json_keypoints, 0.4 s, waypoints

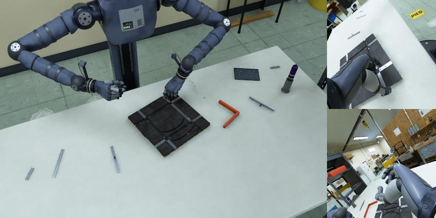R 450 -162 338, 12 98 -14, 95 -7 30, 13, tips 17 27 106, 17 67 108, 7 44 74, -10 41 66, -21 39 60. L 343 122 56, -12 13 -98, -20 97 16, 50, tips 16 -2 124, 15 -90 125, 6 -43 74, -10 -40 65, -21 -39 59. Base. Camera 1427 -424 1369, -58 27 -77, 41 91 0
{"right": {"points": [435.5, -279.5, 355.4, 434.0, -160.3, 333.4, 465.3, -162.7, 343.3], "thumb": [17.2, 27.3, 106.4], "index": [17.3, 66.7, 108.1], "middle": [6.6, 43.6, 74.3], "ring": [-9.7, 40.5, 65.7], "little": [-21.3, 39.3, 59.6]}, "left": {"points": [357.9, 106.2, 173.7, 336.3, 156.0, 61.2, 350.5, 88.7, 50.2], "thumb": [16.2, -1.9, 124.1], "index": [15.2, -89.7, 125.2], "middle": [6.4, -43.4, 73.9], "ring": [-9.6, -39.8, 65.4], "little": [-21.4, -38.9, 59.1]}, "base": [0.0, 0.0, 0.000]}

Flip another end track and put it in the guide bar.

{"right": {"points": [435.4, -279.5, 355.4, 433.9, -160.4, 333.4, 465.2, -162.7, 343.3], "thumb": [17.0, 27.9, 106.4], "middle": [6.6, 43.7, 74.4], "ring": [-9.8, 40.2, 65.3], "little": [-21.3, 39.5, 59.5]}, "left": {"points": [350.0, 109.4, 173.0, 337.0, 166.9, 62.6, 351.8, 99.2, 48.3], "thumb": [15.3, -1.7, 124.3], "index": [14.8, -92.0, 124.9], "middle": [6.4, -43.5, 74.2], "ring": [-9.6, -39.7, 65.5]}}
